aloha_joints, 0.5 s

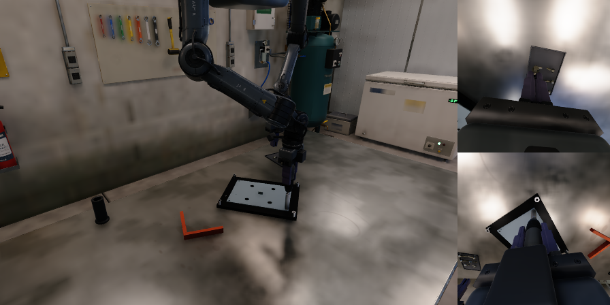R joints 11 17 -51 72 -40 -58 74, 320 -100 148, 0 0 -100, 22 -98 0, 32. L joints -29 35 -57 84 7 -43 47, -23 217 91, -6 1 -100, 21 98 0, 5. Torso joints 774. Base. Camera 814 -782 608, -70 58 -40, 64 77 -1
[-0.497, 0.605, -0.988, 1.471, 0.118, -0.744, 0.816, 0.05, 0.194, 0.304, -0.895, 1.250, -0.698, -1.020, 1.284, 0.34, 0.774, 0.000, 0.000, 0.000]

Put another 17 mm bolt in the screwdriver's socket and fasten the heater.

[-0.638, 0.475, -0.666, 1.508, -0.053, -0.773, 1.262, 0.00, 0.197, 0.303, -0.908, 1.236, -0.678, -1.010, 1.276, 0.23, 0.774, 0.000, 0.000, 0.000]
